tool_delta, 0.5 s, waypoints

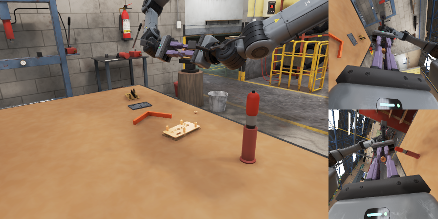R 57 79 877, 53 -1 -85, -42 87 -27, 22. L 77 79 846, -53 0 85, 42 -87 27, 12. Base. Camera 400, -1 33 94, 100 4 0

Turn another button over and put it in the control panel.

R500500512499500500500 L500500501500500500498 B500500500
